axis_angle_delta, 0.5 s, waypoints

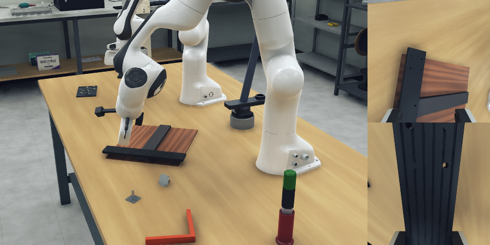R 336 -553 116, 12 19 -98, -94 35 -5, 47. L 525 113 130, 0 -59 -81, -37 -75 55, 62. Camera 908 1616 789, -34 -86 -39, -93 38 -1

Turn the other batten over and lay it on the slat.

right position: 4.5 11.1 2.0; rotation: 0.85 -0.26 -0.46 18.8; gripper: 3.7
left position: 4.1 -0.6 5.0; rotation: -0.93 0.31 0.22 37.6
